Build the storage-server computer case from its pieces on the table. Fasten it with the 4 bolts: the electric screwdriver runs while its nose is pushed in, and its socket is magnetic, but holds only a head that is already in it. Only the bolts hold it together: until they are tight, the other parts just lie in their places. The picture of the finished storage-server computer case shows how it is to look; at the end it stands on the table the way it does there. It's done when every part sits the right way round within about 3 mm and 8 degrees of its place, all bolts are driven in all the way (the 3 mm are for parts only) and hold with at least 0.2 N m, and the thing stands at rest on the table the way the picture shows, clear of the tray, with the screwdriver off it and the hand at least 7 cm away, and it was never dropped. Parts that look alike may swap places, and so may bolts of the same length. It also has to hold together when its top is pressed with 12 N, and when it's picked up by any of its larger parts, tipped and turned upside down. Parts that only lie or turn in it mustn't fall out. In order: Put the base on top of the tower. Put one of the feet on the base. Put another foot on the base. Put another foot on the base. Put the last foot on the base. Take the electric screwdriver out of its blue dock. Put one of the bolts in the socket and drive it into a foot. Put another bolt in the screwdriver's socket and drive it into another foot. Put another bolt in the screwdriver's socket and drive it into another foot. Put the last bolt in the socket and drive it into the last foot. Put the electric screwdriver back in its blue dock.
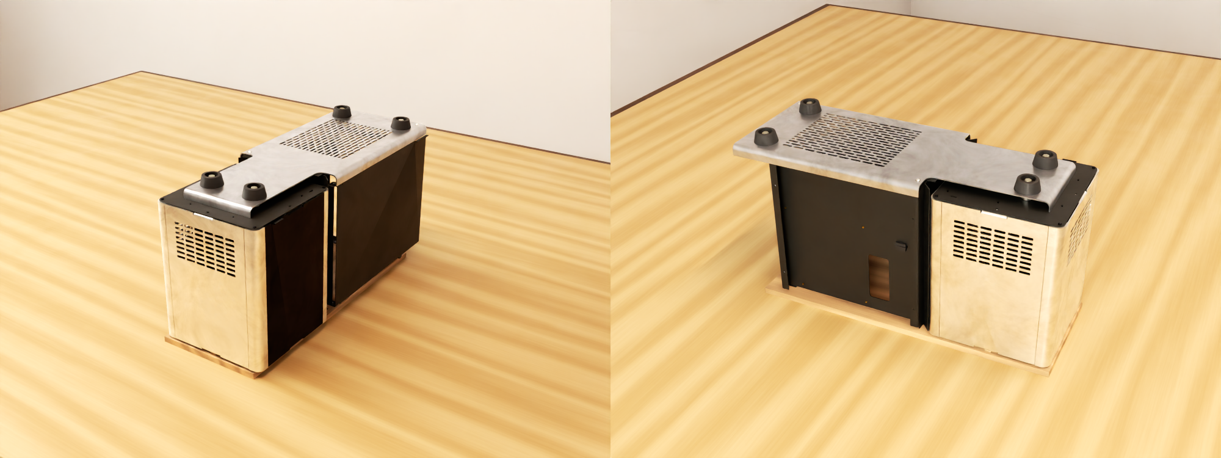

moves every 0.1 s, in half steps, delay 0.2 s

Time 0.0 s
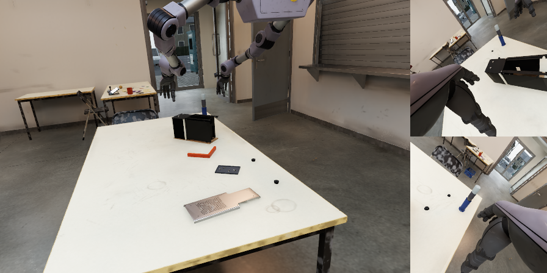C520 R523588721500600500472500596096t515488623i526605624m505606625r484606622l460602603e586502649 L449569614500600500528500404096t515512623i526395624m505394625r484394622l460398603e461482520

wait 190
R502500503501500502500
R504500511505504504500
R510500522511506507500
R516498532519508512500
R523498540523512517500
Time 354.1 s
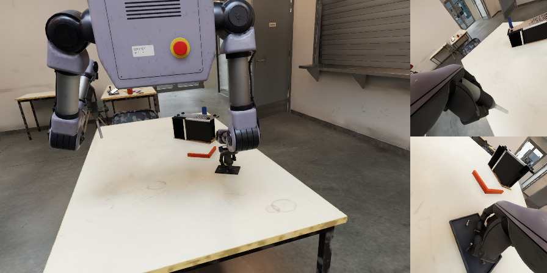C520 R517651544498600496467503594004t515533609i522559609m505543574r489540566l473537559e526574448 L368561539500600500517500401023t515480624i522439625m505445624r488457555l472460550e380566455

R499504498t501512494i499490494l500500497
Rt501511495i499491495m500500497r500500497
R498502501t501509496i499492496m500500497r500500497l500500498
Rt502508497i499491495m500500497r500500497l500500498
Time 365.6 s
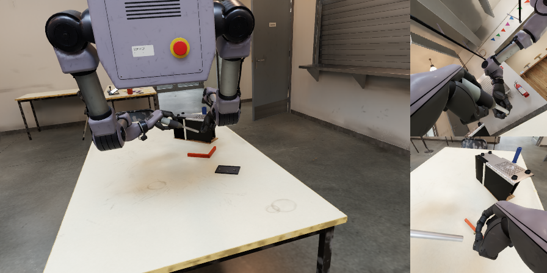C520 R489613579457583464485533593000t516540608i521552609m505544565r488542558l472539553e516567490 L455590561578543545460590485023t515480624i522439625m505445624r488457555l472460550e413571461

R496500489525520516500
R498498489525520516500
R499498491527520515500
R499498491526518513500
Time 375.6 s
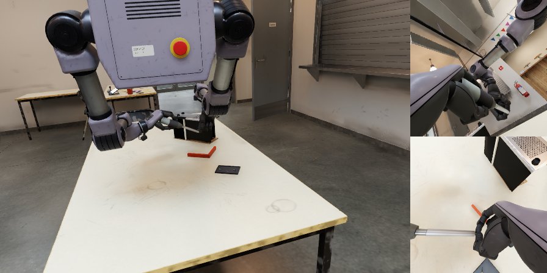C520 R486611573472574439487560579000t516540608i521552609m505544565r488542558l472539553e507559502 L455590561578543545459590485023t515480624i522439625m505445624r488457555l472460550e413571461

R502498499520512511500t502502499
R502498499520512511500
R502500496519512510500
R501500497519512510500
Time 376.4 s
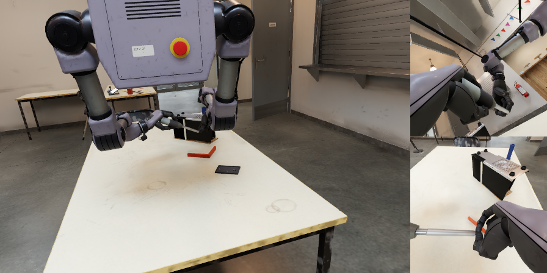C520 R486611573455583467495535594000t516540608i521552609m505544565r488542558l472539553e512569484 L455590561578543545460590485023t515480624i522439625m505445624r488457555l472460550e413571461

R499500498519512510500
R502500499520512511500
R503500498520512511500 L500498500499500498500
R503498498520514511500
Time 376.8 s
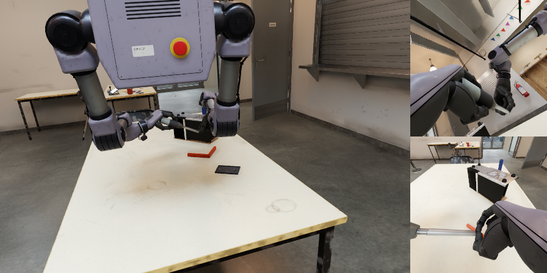C520 R485611574446583486502518598000t516540608i521552609m505544565r488542558l472539553e513572475 L455590561578543545459590485023t515480624i522439625m505445624r488457555l472460550e413571461

R501500497519514510500
R501504497521512509500 L500500500
R501504497522512510500
R499502498520512511500
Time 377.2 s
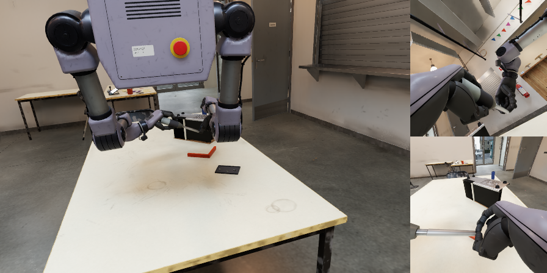C520 R485611574439579503511504599000t516540608i521552609m505544565r488542558l472539553e514574466 L455590561578542545460590484023t515480624i522439625m505445624r488457555l472460550e413571461

R497500499519512510500
R497500499519512510500
R499500498519512510500
R501502497520512511500
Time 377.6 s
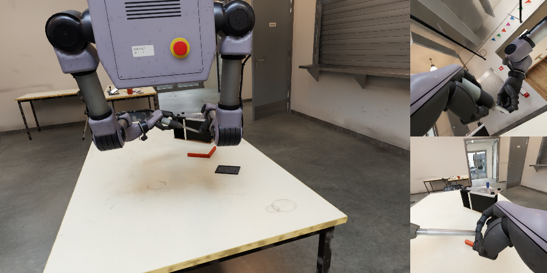C520 R485611574435574518518492598000t516540608i521551609m505544565r488542558l472539553e513574459 L455590561578542545460590484023t515480624i522439625m505445624r488457555l472460550e413571461

R499502498522512510500
R499504498521512509500
R500502500516510507500
hold
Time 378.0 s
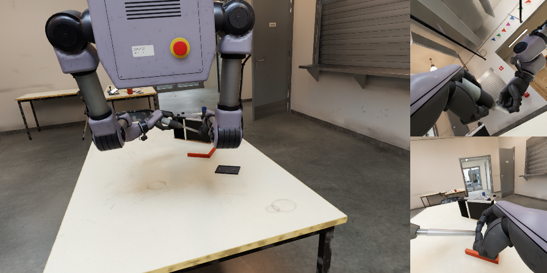C520 R485611574432564537529477593000t516540608i521551609m505544565r488542558l472539553e513574454 L455590561578542545460590484023t515480624i522439625m505445624r488457555l472460550e413571461

hold
hold
R498500501
hold
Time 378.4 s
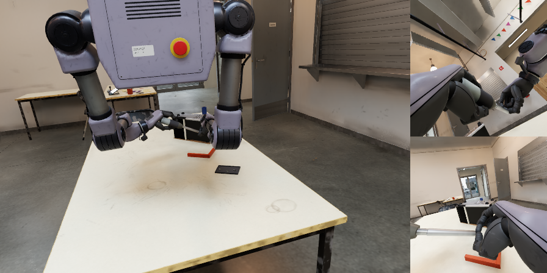C520 R485611574432559544534472590000t516540608i521551609m505544565r488542558l472539553e512574452 L455591561578543545460590484023t515480624i522439625m505445624r488457555l472460550e413571461

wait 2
Rt501502500
R499498498m500500501
Rt500502500i500498499r500499501
Rm500500502l500500501
hold
R501502502t501501500r500500501l500499501
R505502504m500500501
R510504506r500500501
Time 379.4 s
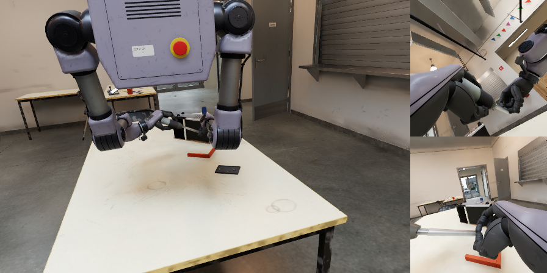C520 R485611574432559544533472590000t516541608i521552609m505544567r488541559l472539554e512574452 L455590561578543545460590484023t515480624i522439625m505445624r488457555l472460550e413571461

R513506506m500500501l500500501
R513508506t500501499r500500501
R510508506m500500501
R506506503t500502499i500499500
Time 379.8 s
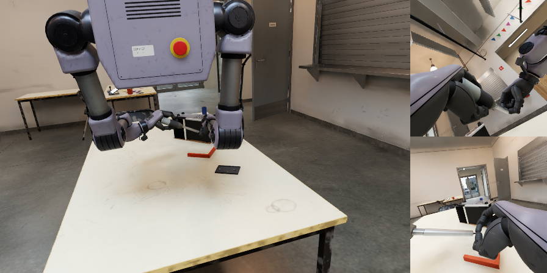C520 R487612575432559544534472590000t516540609i521552609m505544568r488541560l473538555e514574453 L455591561578543545460590484023t515480624i522439625m505445624r488457555l472460550e413571461

R503504501 Lt506461485
R500500500
hold
hold
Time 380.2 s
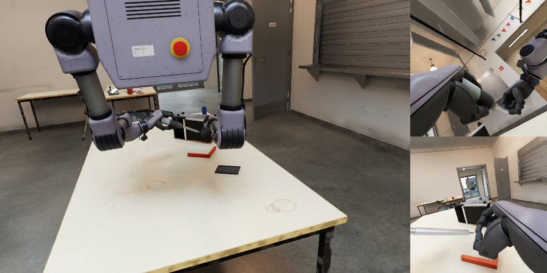C520 R488613576432559544534472590000t516541608i521551609m505544569r488541561l473539555e515574454 L455590561578542545460590484023t515480624i522439625m505445624r488457555l472460550e413571461

hold
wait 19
Lt505461485
hold
hold
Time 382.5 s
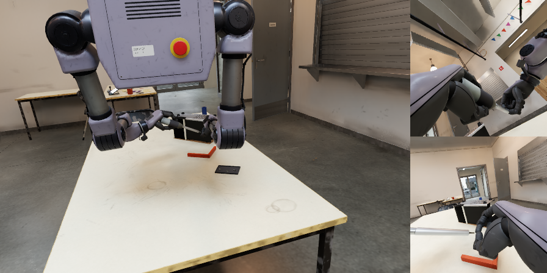C520 R488613576432559544534472590000t516541608i521551609m505544569r488541561l473539555e515574454 L455590561578542545460590484023t515480624i522439625m505445624r488457555l472460550e413571461

hold
Lt507461485
hold
hold
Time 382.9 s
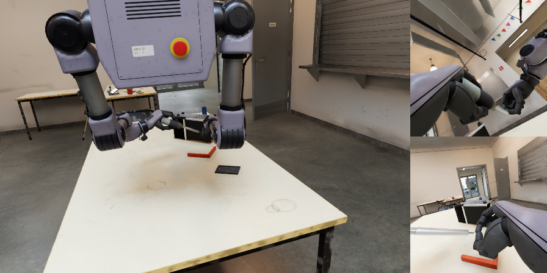C520 R488613576432559544534472590000t516541608i521551609m505544569r488541561l473539555e515574454 L455590561578542545460590484023t514480624i522439625m505445624r488457555l472460550e413571461

hold
hold
hold
hold
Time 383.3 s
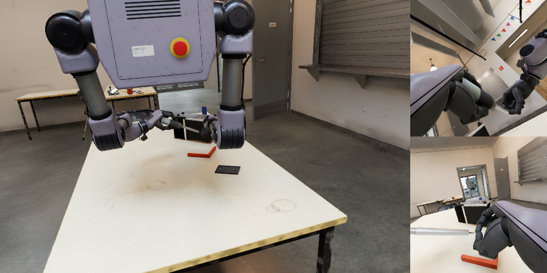C520 R488613576432559544534472590000t516541608i521551609m505544569r488541561l473539555e515574454 L455590561578542545460590484023t514480624i522439625m505445624r488457555l472460550e413571461

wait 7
Li498527486
hold
hold
Lt507461484
hold
R507504505 L496494509498498504500
R517508509 L488486519494494510500
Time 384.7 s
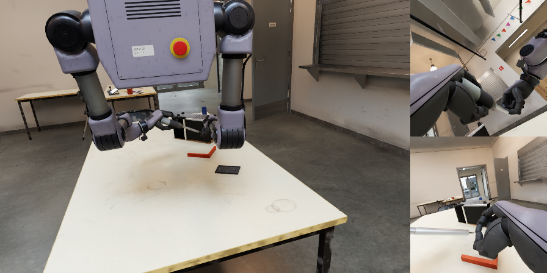C520 R488613576432559544534472590000t516541608i521551609m505544569r488541561l473539555e515574454 L455590561578542545460590484023t515479624i522439625m505445624r488457555l472460550e413571461

R524486509495496491500 L479472531490490519500t506461485
R525458504490490483500 L470464540487486526500
R531444498486488476500 L465460548484484528500
R535448493485490474500 L465460548482484529500
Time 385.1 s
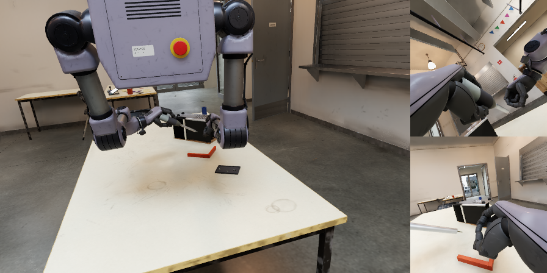C520 R492611577434563541530473591000t516541608i521551609m505544569r488541561l473539555e518575455 L452587566571552546452585478023t515479624i522439625m505445624r488457555l472460550e414571461

R540448493487488473500 L466460549482482529500
R544448496487488473500 L465460552481482527500
R548450495488488470500 L465460552481482527500
R546452492488486470500 L466460549481484527500
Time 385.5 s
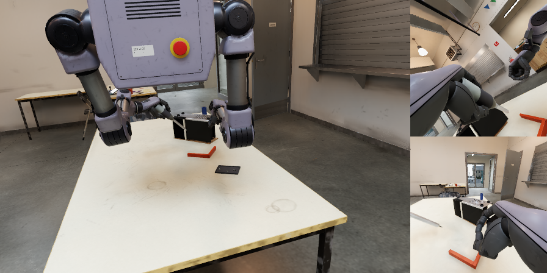C520 R500601575444578528518478596000t516541608i521551609m505544569r488541561l473539555e523575456 L444580576553571546440570461023t515479624i522438625m505445624r488457555l472460550e417569467

R545456490489486472500 L467464547478484526500
R546456492489488472500 L466464549478484526500
R548454491489488472500 L465460552478484526500m500505498
R547452489490486471500 L467460551477482527500
